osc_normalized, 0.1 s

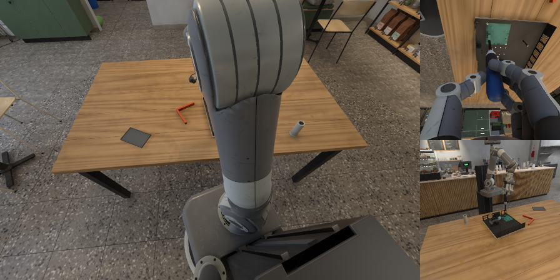R 522 -137 283, 3 -33 -94, 98 -16 8, 25, tips 0 -18 176, 30 5 173, 0 31 180, -30 6 174. Base. Head -22 57. Camera 5 130 780, 51 -20 -84, -37 -93 0

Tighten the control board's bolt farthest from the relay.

[0.010, 0.069, -0.070, 0.003, -0.002, 0.003, 0.86, 0.000, 0.000, 0.000, 0.000, 0.000, 0.000, 0.000, 0.000, 0.000, 0.000, 0.000, 0.000, 0.000, 0.000, 0.000, 0.000, 0.000]
